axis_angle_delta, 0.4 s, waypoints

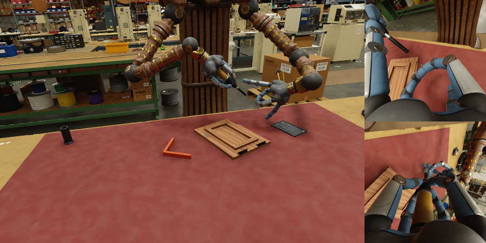R 506 -23 239, 13 72 -68, 81 32 49, 25, tips 0 -23 178, 22 -1 178, 0 22 178, -22 0 179. L 542 114 133, -64 -59 -49, -76 60 26, 0, tips 0 7 162, 132 0 169, 0 -7 162, -124 0 173. Base. Camera 1594 -454 589, -89 13 -44, 17 98 -5

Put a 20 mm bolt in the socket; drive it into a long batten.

right position: 0.6 2.5 0.3; rotation: 0.29 -0.34 -0.90 0.4; gripper: 1.0; thumb: -0.4 2.7 -1.8; index: -3.5 -0.3 -2.5; middle: -0.2 -3.6 -2.7; ring: 3.8 -0.1 -2.6
left position: -0.1 -0.1 0.0; rotation: 0.42 -0.90 0.15 0.1; thumb: 0.0 -0.2 -0.2; index: 0.2 0.0 -0.1; middle: -0.1 0.2 -0.1; ring: 0.1 0.0 0.0
base: 0.0 0.0 0.0
